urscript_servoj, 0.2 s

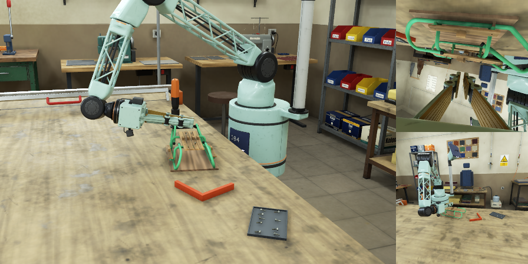R joints 6 56 100 37 100 12, 576 146 138, -73 67 -14, -67 -74 -3, 11. Torso joints 10. Base. Camera 1497 1235 547, -64 -71 -30, -75 66 1
servoj([0.1037, 0.9847, 1.7443, 0.6399, 1.7511, 0.2071])
rq_move(239)
set_torso([0.010])
set_base([0.000, 0.000, 0.0000])

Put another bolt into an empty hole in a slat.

servoj([0.0438, 0.9201, 1.7555, 0.6992, 1.6693, 0.2620])
set_base([0.000, 0.000, -0.0002])
